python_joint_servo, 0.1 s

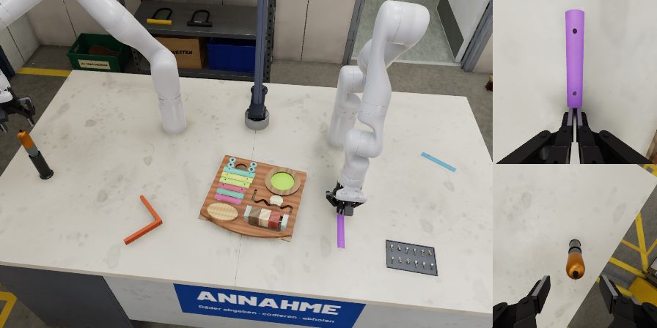R joints -72 33 -32 78 18 74 66, 360 -736 248, 0 0 -100, 45 -90 0, 70. L joints -4 36 -7 124 11 21 -10, 415 321 28, 0 0 -100, -3 -100 0, 3. Camera 1191 88 1103, -65 -7 -75, -11 99 0
right.servo_j([-1.258, 0.573, -0.557, 1.360, 0.306, 1.293, 1.153])
right.gripper.move(0.070)
left.servo_j([-0.076, 0.621, -0.129, 2.160, 0.198, 0.369, -0.183])
left.gripper.move(0.003)

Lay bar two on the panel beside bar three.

left.servo_j([-0.080, 0.645, -0.136, 2.089, 0.192, 0.418, -0.174])
left.gripper.move(0.007)
